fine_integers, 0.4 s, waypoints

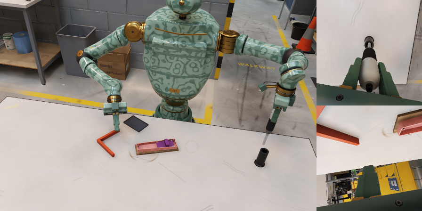R 501 -229 870, 78 29 -56, -35 94 0, 0. L 480 438 1045, 0 0 -100, -97 26 0, 30. Base. Camera 1409 75 1739, -79 -10 -61, -16 99 5
50070,-22920,87025,-3836,21370,2010,0,47970,43800,104509,-19155,24888,68,3018,0,0,0

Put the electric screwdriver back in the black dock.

50077,-22965,87008,-3802,21386,2015,23,47947,45379,102548,-19138,24847,91,0,0,12,0
